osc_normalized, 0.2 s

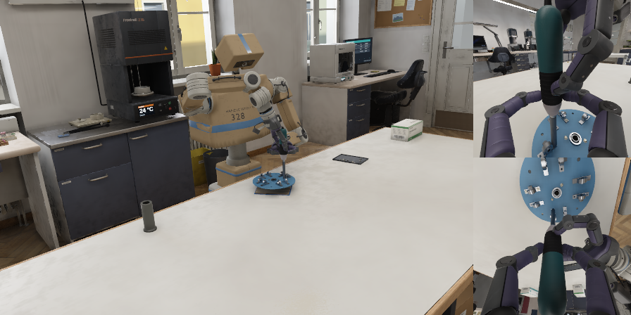R 451 -112 180, 14 37 -92, -94 35 0, 24, tips 0 -19 145, 0 21 145. L 458 -117 153, 74 -68 1, -68 -74 0, 27, tips 0 22 130, 0 -21 131. Base. Camera 1536 -1216 643, -75 59 -31, 63 77 -7

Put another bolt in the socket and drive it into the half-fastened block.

[0.000, 0.000, 0.004, 0.000, 0.000, 0.000, 0.86, 0.000, 0.000, 0.000, 0.000, 0.000, 0.000, 0.000, 0.000, 0.000, 0.000, 0.000, 0.000, 0.44, 0.000, 0.039, 0.005, 0.000, -0.042, 0.001, 0.000, 0.000, 0.000]
